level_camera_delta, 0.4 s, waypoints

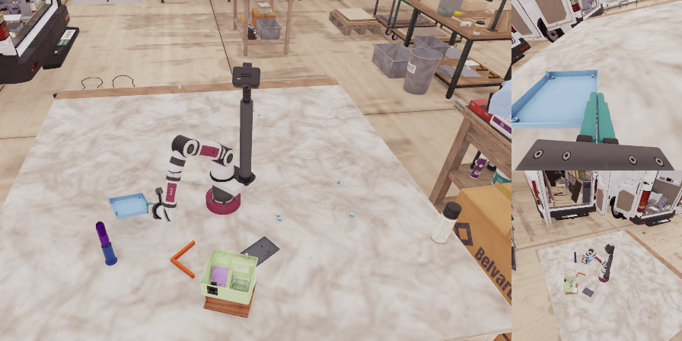R -434 1185 1216, -52 48 71, 85 30 42, 1. Camera 1292, 2 63 78, 100 -3 0

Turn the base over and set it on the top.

R458417449454503521499
